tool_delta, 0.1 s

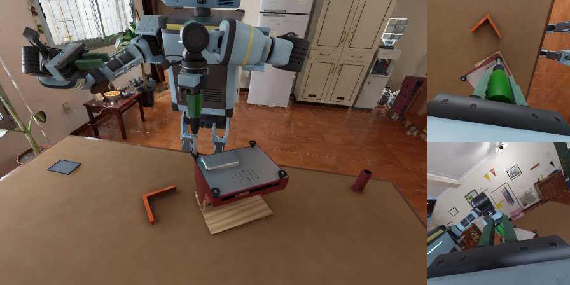R -288 128 568, 97 -10 -21, -17 34 -93, 18. L -50 275 598, -1 100 -1, 36 1 93, 38. Base. Camera 649, 2 55 83, 100 -3 0

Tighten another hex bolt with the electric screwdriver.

R500500500 L500501502500500500462
